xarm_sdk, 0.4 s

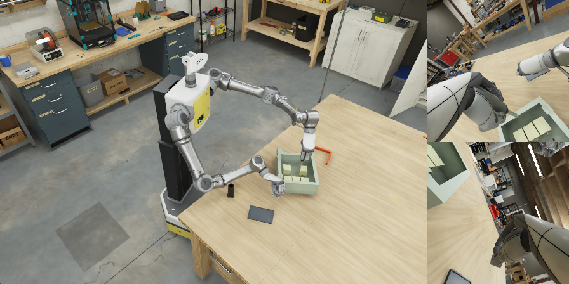R 714 -217 131, 35 -55 -76, 93 8 37, 0, tips 19 45 122, 20 57 123, 7 48 69, -11 46 61. L 778 -13 308, -2 10 -100, -34 94 10, 21, tips 16 -31 133, 27 -68 134, 7 -70 134, -11 -46 60. Base. Camera 844 -1337 1554, -32 66 -68, 91 42 -1
right.set_servo_cartesian([714.3, -217.1, 130.8, 154.1, 32.2, 80.3])
right.set_gripper_position(0)
right.move_thumb(18.7, 44.6, 121.9)
right.move_index(19.7, 56.6, 122.6)
right.move_middle(7.1, 48.0, 68.9)
right.move_ring(-11.2, 45.9, 60.9)
left.set_servo_cartesian([777.9, -12.7, 307.5, 174.5, 1.1, -160.2])
left.set_gripper_position(175)
left.move_thumb(15.5, -31.4, 132.8)
left.move_index(26.8, -68.2, 134.3)
left.move_middle(7.2, -69.8, 133.7)
left.move_ring(-11.2, -46.4, 60.4)
base.move(0.0, 0.0, 0.0)

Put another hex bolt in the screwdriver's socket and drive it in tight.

right.set_servo_cartesian([700.5, -167.8, 156.0, 152.4, 51.3, 100.6])
right.move_thumb(18.7, 48.4, 120.4)
right.move_index(20.6, 53.5, 120.9)
right.move_middle(7.0, 48.1, 68.9)
right.move_ring(-11.1, 45.9, 60.8)
left.set_servo_cartesian([749.0, -86.3, 338.5, 175.0, 1.4, -157.8])
left.set_gripper_position(53)
left.move_thumb(8.5, -65.5, 118.8)
left.move_index(24.4, -54.9, 130.0)
left.move_middle(6.0, -52.0, 124.8)
left.move_ring(-10.9, -45.6, 60.6)
